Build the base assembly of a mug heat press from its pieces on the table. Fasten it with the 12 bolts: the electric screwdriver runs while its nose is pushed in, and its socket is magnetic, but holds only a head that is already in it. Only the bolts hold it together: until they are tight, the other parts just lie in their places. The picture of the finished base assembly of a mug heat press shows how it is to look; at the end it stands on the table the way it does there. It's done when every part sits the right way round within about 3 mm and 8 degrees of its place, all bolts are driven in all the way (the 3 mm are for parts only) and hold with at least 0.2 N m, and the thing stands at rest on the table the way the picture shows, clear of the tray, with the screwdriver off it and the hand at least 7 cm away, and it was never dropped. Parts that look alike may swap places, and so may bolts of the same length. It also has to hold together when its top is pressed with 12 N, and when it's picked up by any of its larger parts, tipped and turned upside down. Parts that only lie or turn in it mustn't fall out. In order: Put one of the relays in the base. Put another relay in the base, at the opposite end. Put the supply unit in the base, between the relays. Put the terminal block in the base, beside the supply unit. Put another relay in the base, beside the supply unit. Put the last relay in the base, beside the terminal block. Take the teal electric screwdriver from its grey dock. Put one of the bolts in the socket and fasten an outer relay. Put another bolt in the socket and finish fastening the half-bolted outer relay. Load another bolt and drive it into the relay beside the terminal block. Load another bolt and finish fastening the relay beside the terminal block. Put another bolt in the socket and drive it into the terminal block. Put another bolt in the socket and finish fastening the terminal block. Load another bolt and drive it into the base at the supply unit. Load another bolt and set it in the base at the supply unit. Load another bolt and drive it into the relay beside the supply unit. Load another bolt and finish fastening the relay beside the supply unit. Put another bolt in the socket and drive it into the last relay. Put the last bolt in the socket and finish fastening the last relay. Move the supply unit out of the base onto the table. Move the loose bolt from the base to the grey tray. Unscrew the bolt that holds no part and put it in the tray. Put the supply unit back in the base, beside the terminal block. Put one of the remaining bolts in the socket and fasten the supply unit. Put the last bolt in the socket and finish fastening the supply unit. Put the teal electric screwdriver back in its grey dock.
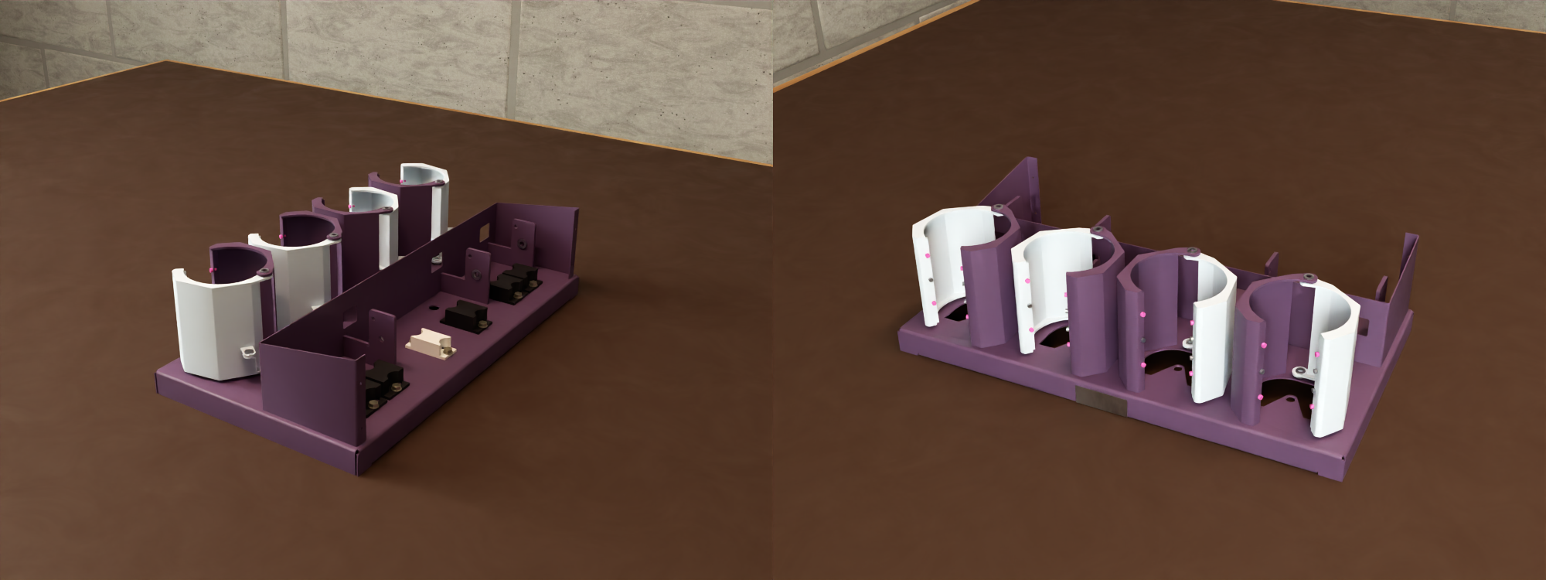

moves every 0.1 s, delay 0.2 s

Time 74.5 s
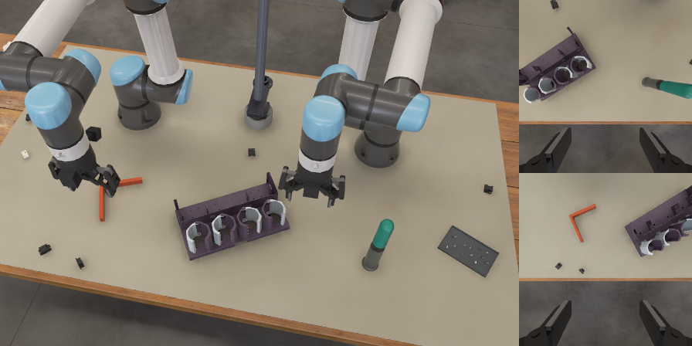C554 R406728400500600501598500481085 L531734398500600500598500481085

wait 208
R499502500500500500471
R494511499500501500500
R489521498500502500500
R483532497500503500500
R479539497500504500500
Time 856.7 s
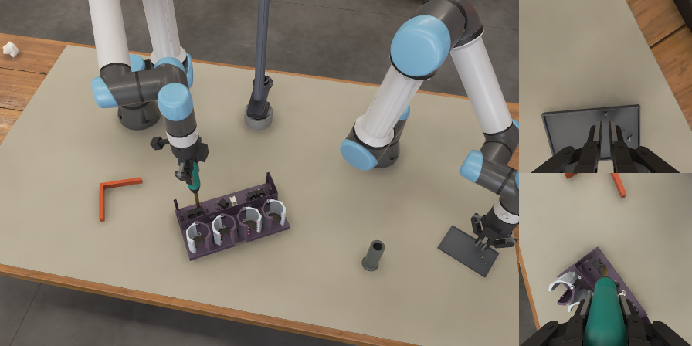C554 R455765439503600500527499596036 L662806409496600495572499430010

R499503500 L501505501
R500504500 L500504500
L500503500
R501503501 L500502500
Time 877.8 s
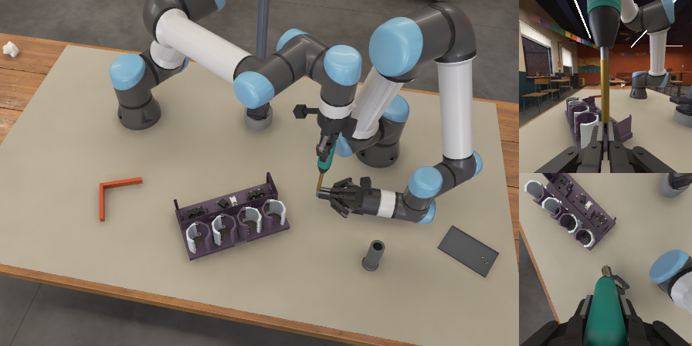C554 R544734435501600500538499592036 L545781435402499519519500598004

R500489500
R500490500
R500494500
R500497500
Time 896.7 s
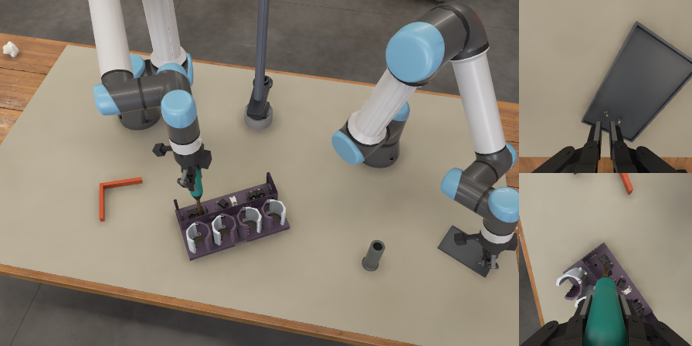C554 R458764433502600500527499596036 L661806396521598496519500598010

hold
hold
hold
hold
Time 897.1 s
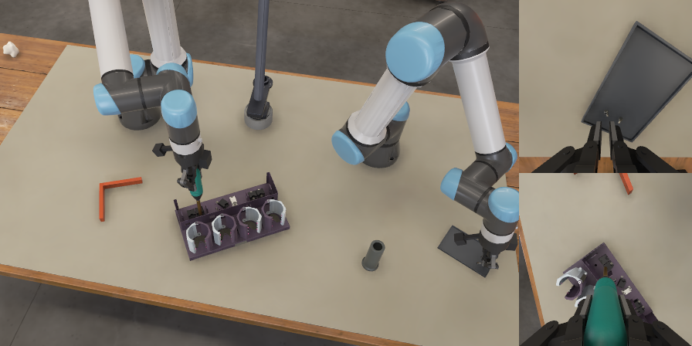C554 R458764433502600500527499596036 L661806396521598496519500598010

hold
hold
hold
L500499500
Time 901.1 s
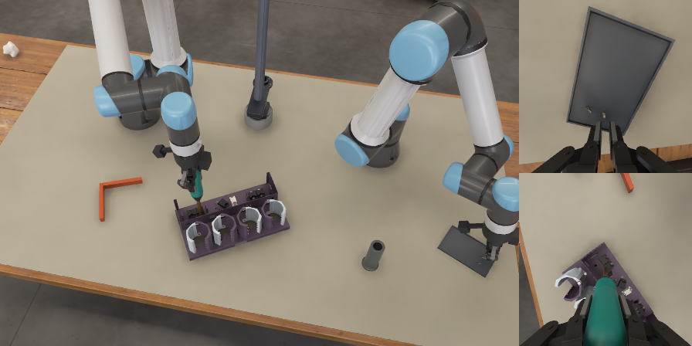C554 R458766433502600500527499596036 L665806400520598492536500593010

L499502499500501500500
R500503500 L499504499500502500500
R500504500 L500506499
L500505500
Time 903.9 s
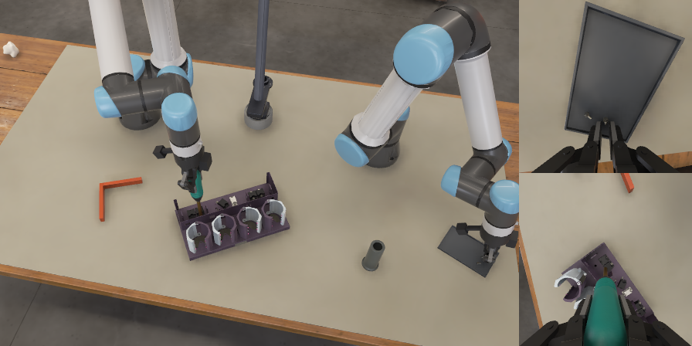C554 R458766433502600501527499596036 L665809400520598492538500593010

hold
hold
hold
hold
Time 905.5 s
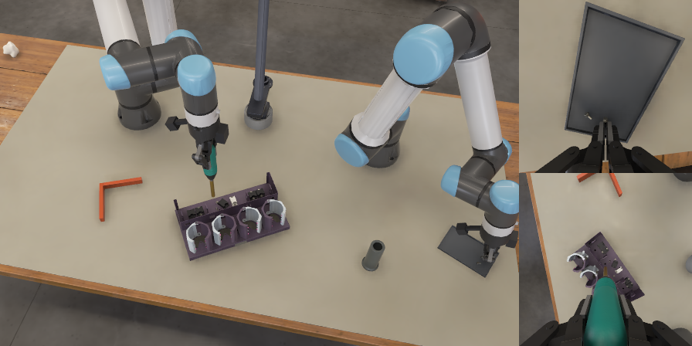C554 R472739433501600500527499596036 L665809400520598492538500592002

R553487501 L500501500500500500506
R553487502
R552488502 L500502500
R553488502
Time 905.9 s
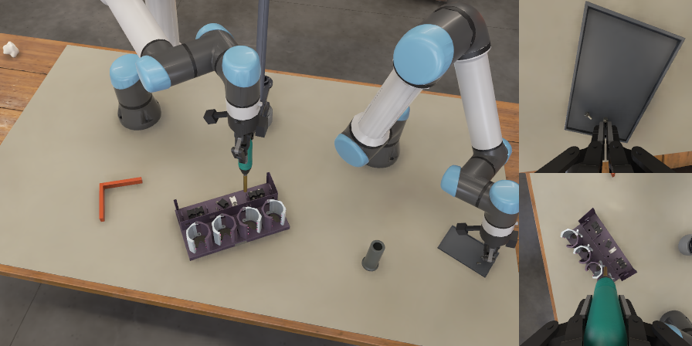C554 R495733434501600500527499596036 L665809400520598492538500593002

R553488502 L500502500
R551488501
R551488501
R552488501
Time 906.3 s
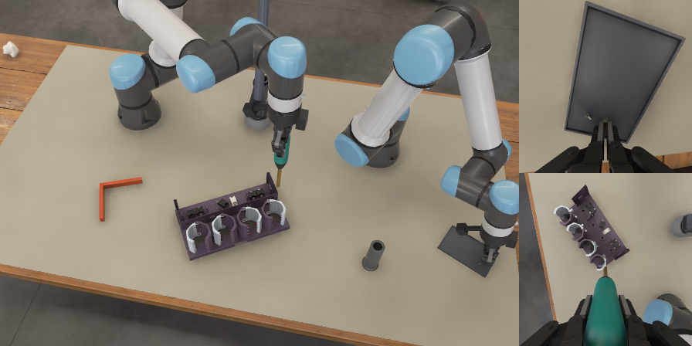C554 R518728435501600500527499596036 L665809400520598492538500593003

R546494501
R535505501 L501502500
R522512500
R510513499
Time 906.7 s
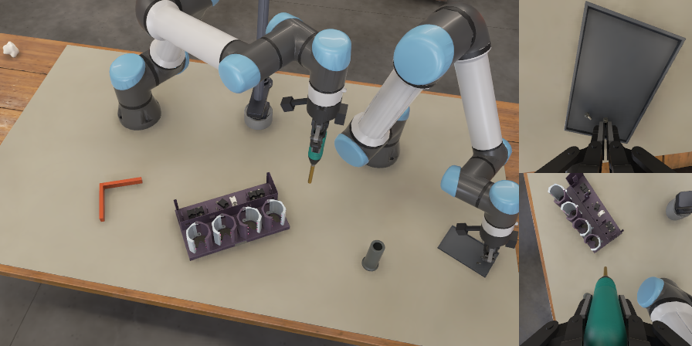C554 R539725435501600500527500596036 L665809400520598492538500592002

R502510500 L500502500
hold
R499499500
L500502501
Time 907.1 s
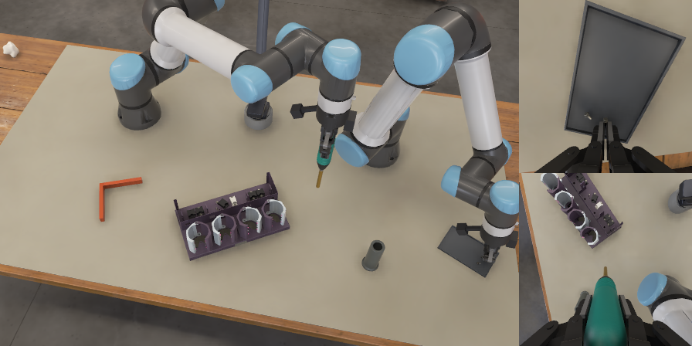C554 R543730435501600501527499596036 L665809400520598492538500593002

hold
hold
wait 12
L500499501500500500490
L500489501
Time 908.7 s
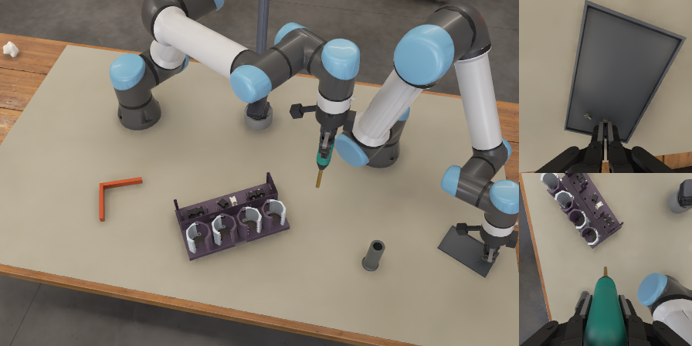C554 R543730435501600500527499596036 L665809400520598492538500593002

L497477501500500502500
L486471504501500506500
L474473507503499511500
L461482511504498518500
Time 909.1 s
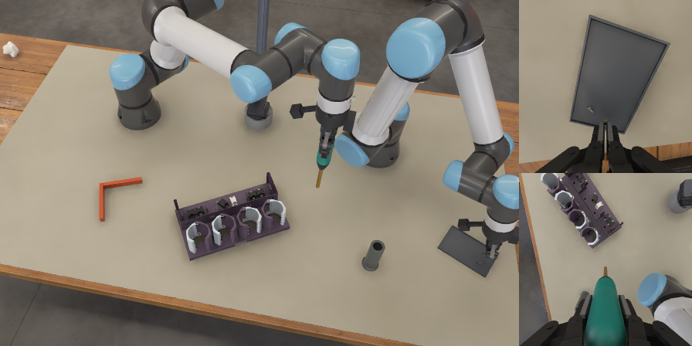C554 R543730435501600500527499596036 L664803401518598492538501593002

L451490515505498523500
L447492516505498524500
L447492516505498524500
L447492516506498525500
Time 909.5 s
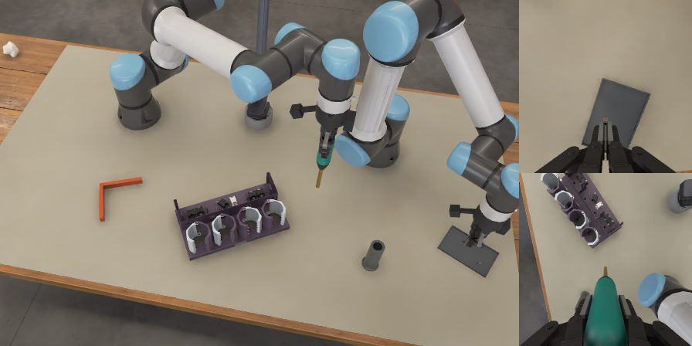C554 R543730435501600500527499596036 L646796406492600497535506594002

L446491515506498525500
L446491515506498525500
L447491515506498525500
L447492515507498525500
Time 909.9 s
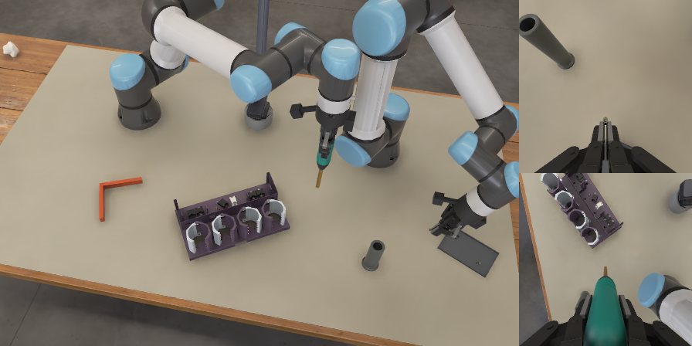C554 R543730435501600500527499596036 L623792413459591504529509595002

L446492515507498525500
L446492516507499525500
L448492515507499524500
L448492515507499524500
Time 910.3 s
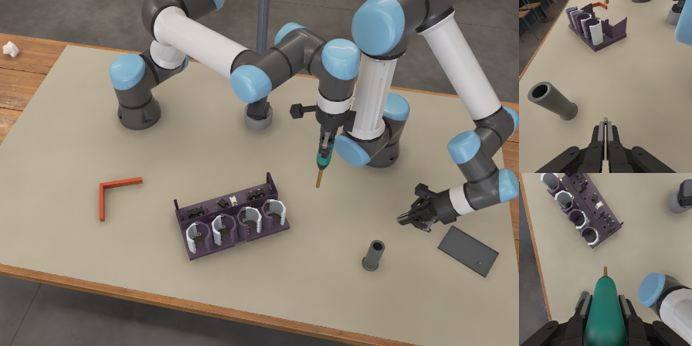C554 R543730435501600500527499596036 L600789419430571510523509597002

L447491515507499524500
L448491515508500524500
L449491515508500524500
L451492515507500523500
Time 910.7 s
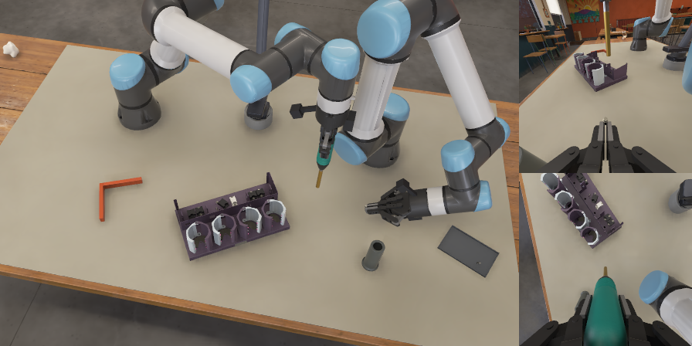C554 R543730435501600500527499596036 L577785426411543515520506598002

L455492513507500521500
L463493511506499517500
L473495508504499513500
L482497506502500508500
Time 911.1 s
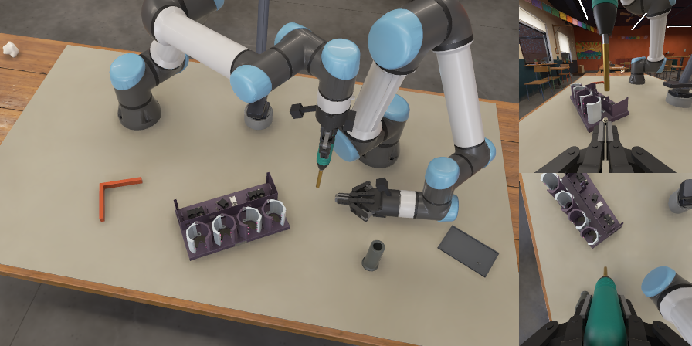C554 R543730435501600500527499596036 L557782432402511519519502598002

L487499504501500504500
L489500503
L490500502
L491499501
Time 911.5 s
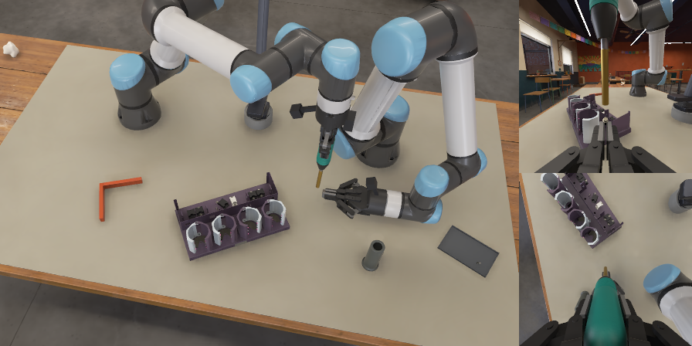C554 R543730435501600500527499596036 L549781434402500519519501598002

L493500501
L496500501
hold
hold
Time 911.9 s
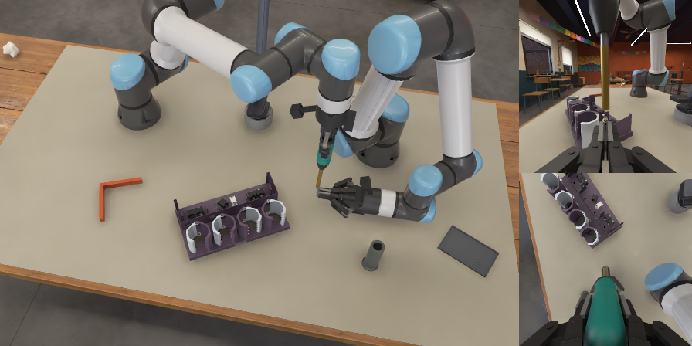C554 R543730435501600500527499596036 L545781435402500519519501598002

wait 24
R501502500
R501505499
R501505499
R501503500
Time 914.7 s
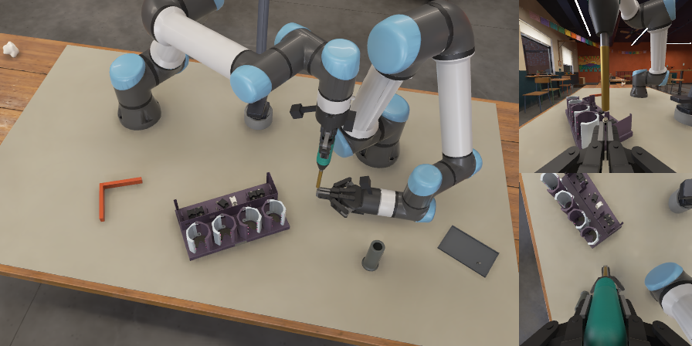C554 R543731435501600500527499596036 L545781435402500519519501598002

hold
R500501500
R500501500
R501501500
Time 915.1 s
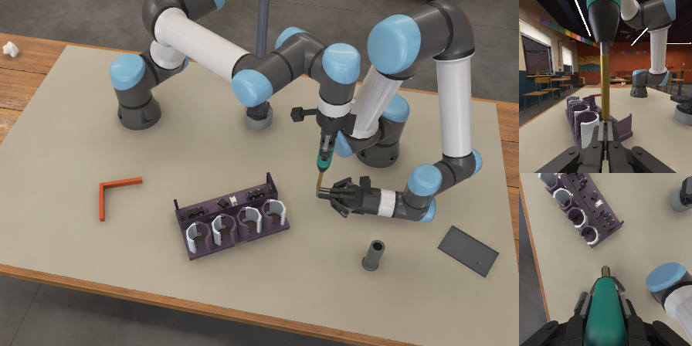C554 R543733435501600500527499596036 L545781435402500519519501598002

R502500500
hold
R502500500
hold
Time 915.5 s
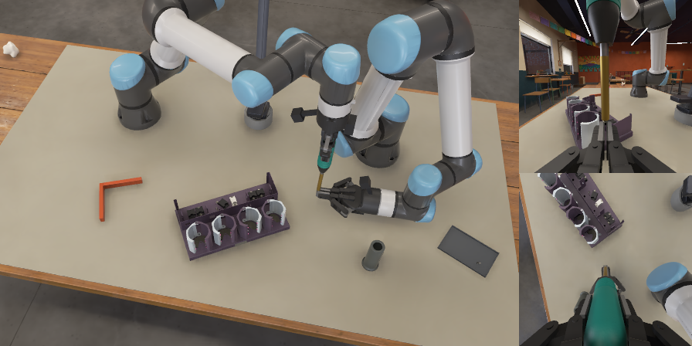C554 R544733435501600500527499596036 L545781435402501519519501598002

R501499500
R500499500
hold
R500499500
hold
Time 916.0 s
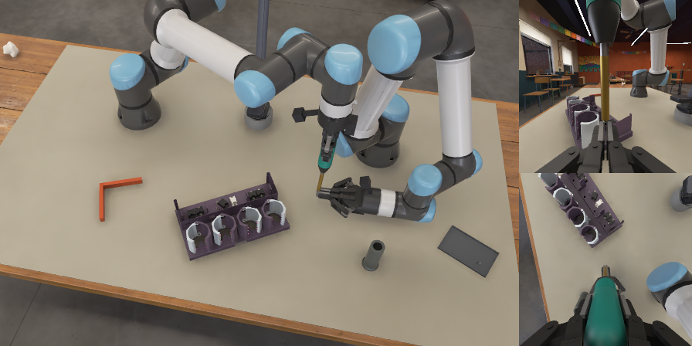C554 R544733435501600500527500596036 L545781435402501519519501598002

hold
R500499500
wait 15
L500499500500500500508
R500498500 L499499500501500501500
R500497500 L499500500
L500501500500500501500
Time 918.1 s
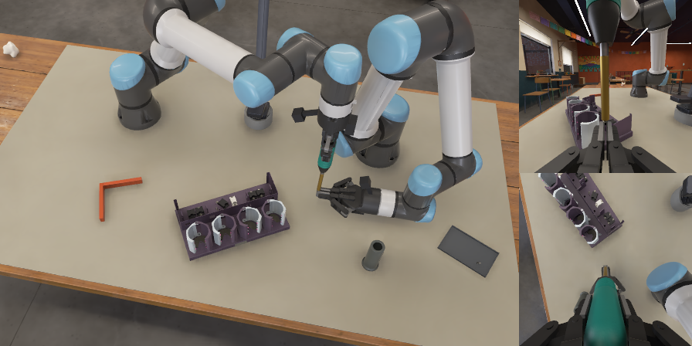C554 R544733435501600500527499596036 L545781435402500519519501598002

R501497500
R502498500 L500500500
R502499500
R501502500
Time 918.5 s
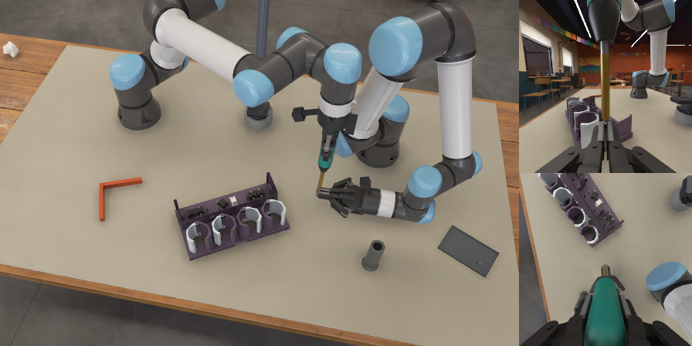C554 R544733435501600500527499596036 L545781435402499519519500598003

R500503500
hold
hold
R499499500
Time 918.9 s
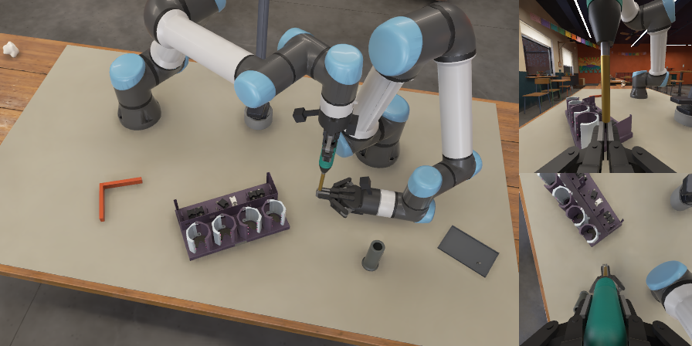C554 R545734435501600500527499596036 L545781435402499519519501598003

R498498500500503500500
R497500500500512500500
R497501500500522500500
R498501499500533501500
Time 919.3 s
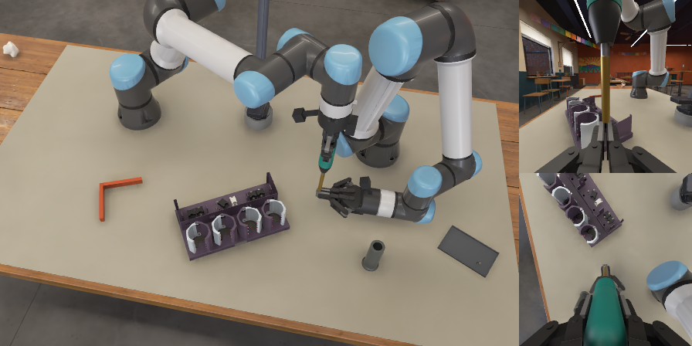C554 R544733435501600500528499596036 L545781435402499519519500598003

R499501498500541501500
R500500498500544500500
R500500499500544500500
R500499500500544500500
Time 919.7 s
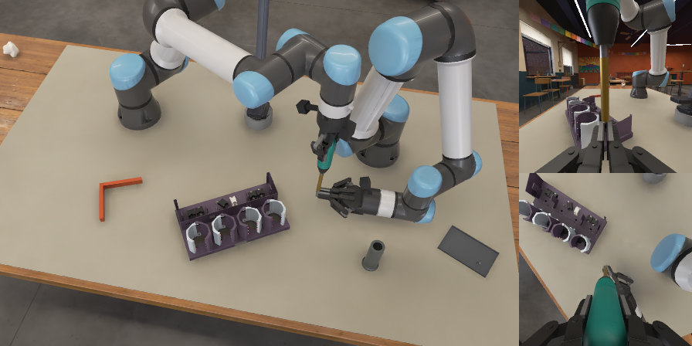C554 R544734435501600500569500573036 L545781435402499519519500598003

R499499501499539500500
R498499501500527500500
R499499501500508500500
R500499500500481500500
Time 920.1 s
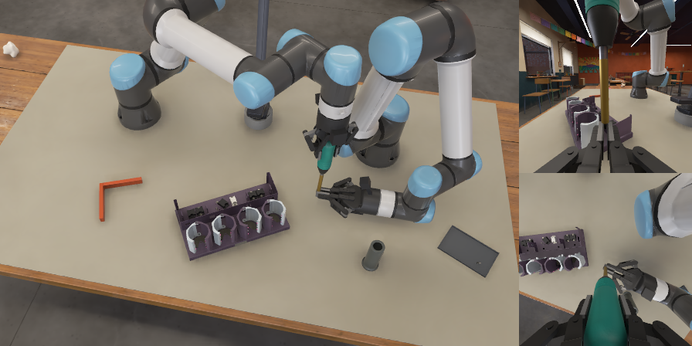C554 R543734434500600499599500517036 L545781435402499519519500598004

R501499500500461501500
R501499499500454500500
R502499500500453500500
R501499501500453500500
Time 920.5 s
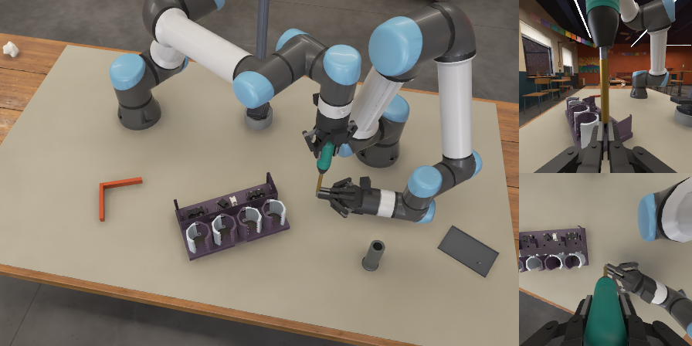C554 R543734434500600499593500537036 L545781435402499519519500598004

R501499502500456500500
R500498501500466500500
R500496501500476500500
R500493500500488500500
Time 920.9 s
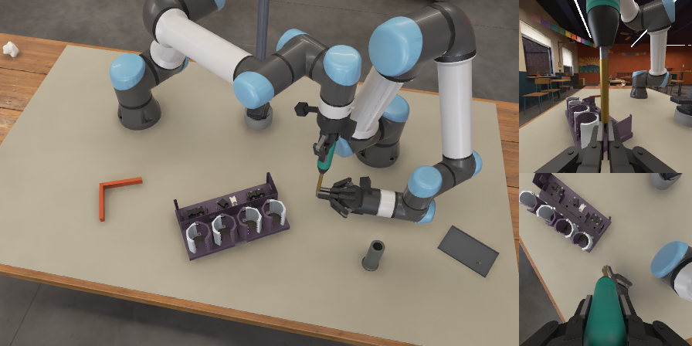C554 R544734435501600500548500588036 L545781435402499519519500598004

R500490500
R500489500
R500490501
hold
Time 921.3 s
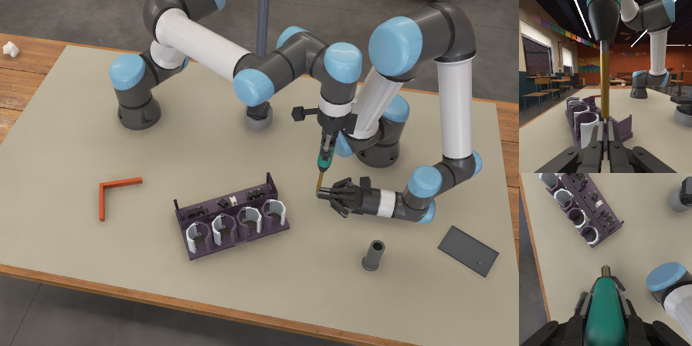C554 R544732435501600500527500596036 L545781435402499519519500598004

hold
R500499499
hold
hold
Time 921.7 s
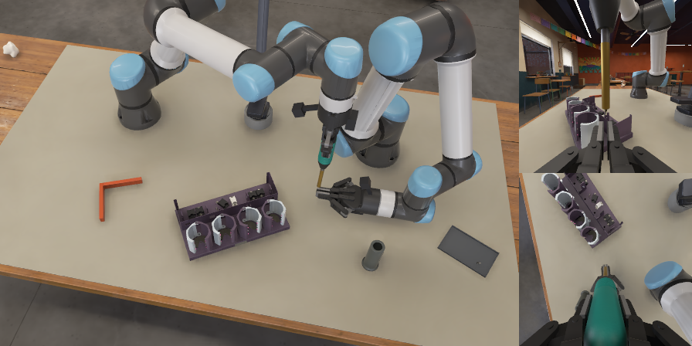C554 R544730435501600500527500596036 L545781435402499519519500598004

hold
hold
hold
hold
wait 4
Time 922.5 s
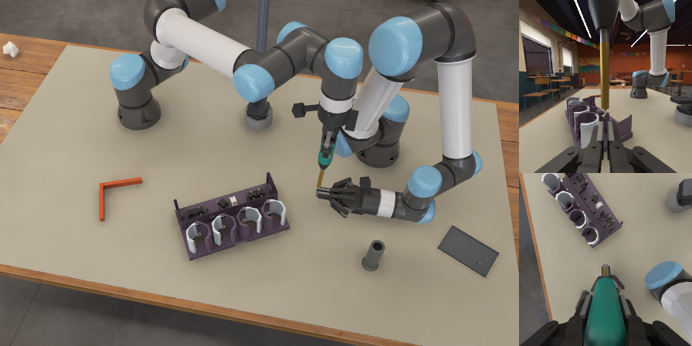C554 R544730435501600500527500596036 L545781435402499519519500598004

hold
hold
hold
hold
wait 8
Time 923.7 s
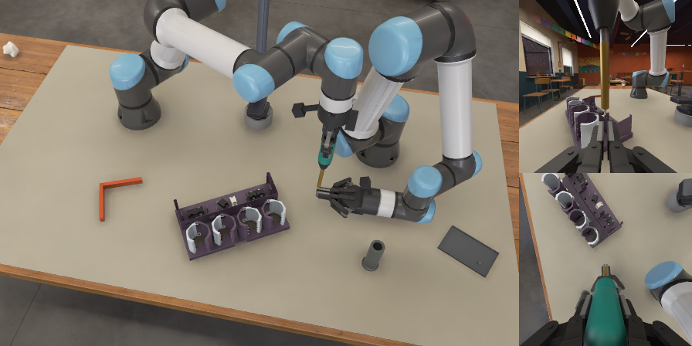C554 R544730435501600500527500596036 L545781435402499519519500598004

hold
hold
hold
hold
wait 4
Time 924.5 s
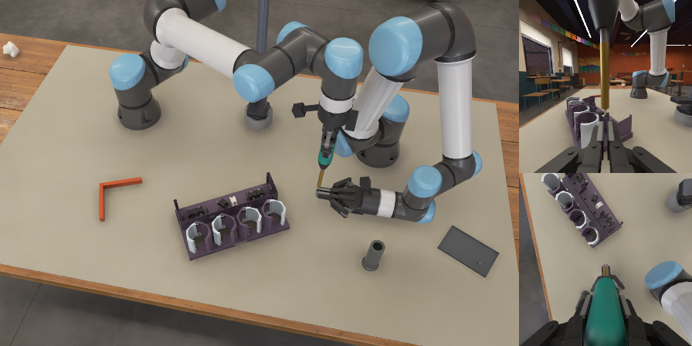C554 R544730435501600500527500596036 L545781435402499519519500598004

L500500500500500500506
R494496500 L508500499
R486493500 L518500497
R473495500 L529502493500501496500
R459502500 L537504490500501490500
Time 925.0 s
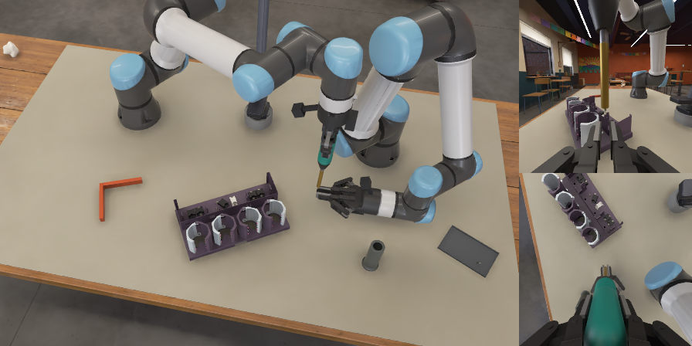C554 R543729435501600500527500596036 L546781435402499519519500598010

R450506500 L542505488499501484500
R449507501 L545507486499501479500
R449507501 L547509483499501476500
R449507501 L549509482499501475500
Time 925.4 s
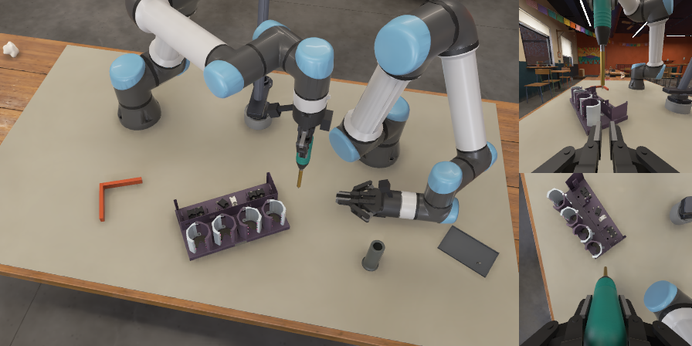C554 R527730435501600500527499596036 L562782431403512519519498598010

R448506501 L550509482499500474500
R449506501 L550509482498499474500
R450506502 L549509483498499475500
R449506502 L550509483498500475500
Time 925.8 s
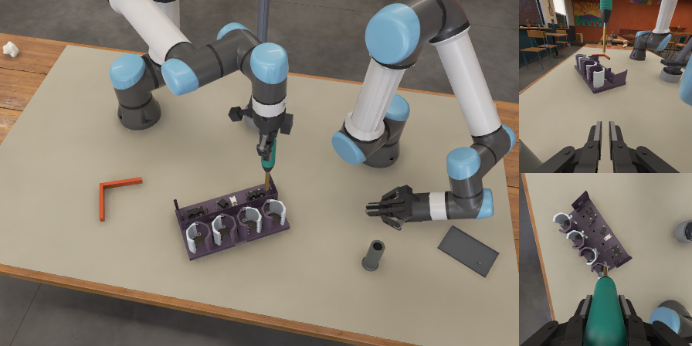C554 R504734436502600500527499596036 L583786423413546519517493598010

R450506501500500500500 L550509483498499474500
R449507500 L552508482498498474500
R450507500 L551508482497498474500
R450506500 L551509482497498474500
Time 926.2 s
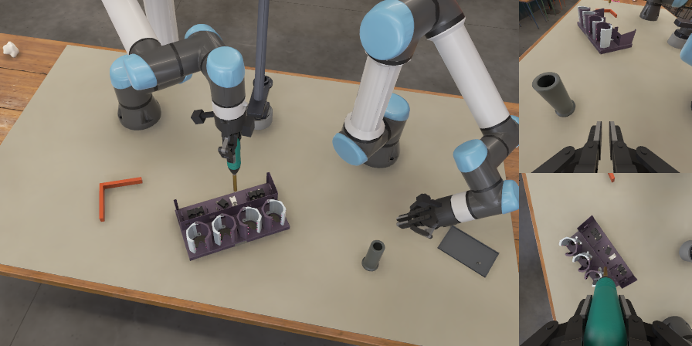C554 R482737436502600500527499596036 L605790416435574516513490599010

R451508501 L551508482497498474500
R455511500 L551508482496498474500
R465519500 L552507482496498474500
R479527500 L550507483496498475500
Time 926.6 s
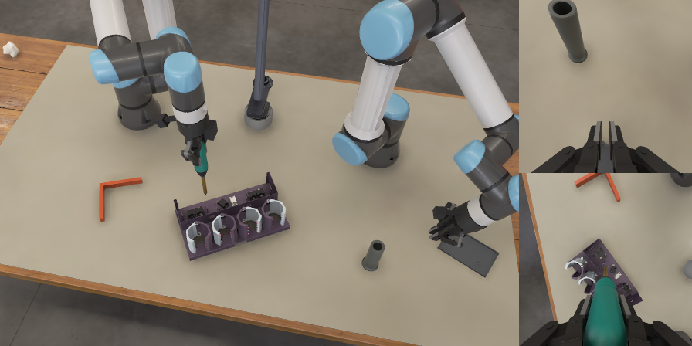C554 R460741437503600500527499596036 L627794408465593511506491599010

R490531500 L549507483495498475500
R498530499 L547507483495498475500
R500525499 L538512486496498480500
R500518500 L525519491497499486500
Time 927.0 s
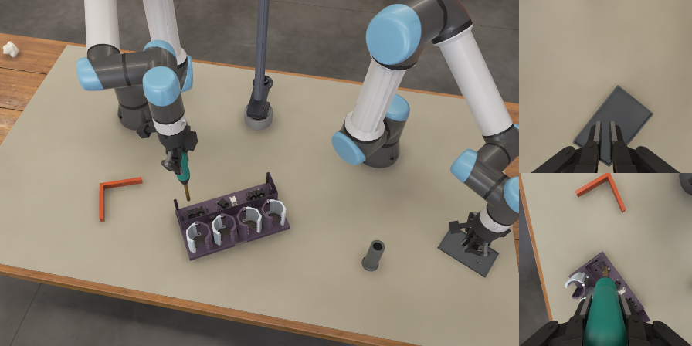C554 R450752437502600501527499596036 L649797401499600505500495600010

R500508501 L513521495498500492500
L505517498
L501509500499500498500
L500504500
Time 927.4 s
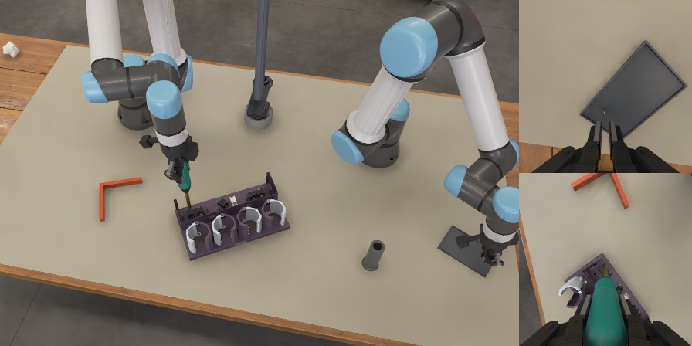C554 R450761437502600500527499596036 L661804397519598501498499600010

hold
hold
hold
hold
